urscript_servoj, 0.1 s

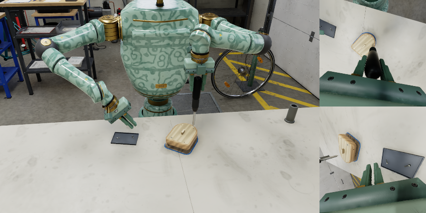R joints 93 58 -113 113 -86 41 23, 426 -157 87, 2 61 -80, 10 -79 -60, 8. L joints 96 32 -76 112 138 -128 125, 436 113 258, 0 0 -100, 0 100 0, 35. Torso joints 292. Camera 1355 -145 756, -84 10 -53, 11 99 0
servoj([1.6242, 1.0083, -1.9734, 1.9741, -1.4998, 0.7223, 0.4064]) # right
rq_move(236) # right
servoj([1.6825, 0.5629, -1.3293, 1.9554, 2.4131, -2.2349, 2.1885]) # left
rq_move(175) # left
set_torso([0.292])

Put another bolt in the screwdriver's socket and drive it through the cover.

servoj([1.7176, 0.9763, -2.0524, 2.0139, -1.6904, 0.8116, 0.8299]) # right
rq_move(234) # right
servoj([1.6791, 0.5677, -1.3281, 1.9566, 2.4116, -2.2330, 2.1841]) # left
rq_move(198) # left
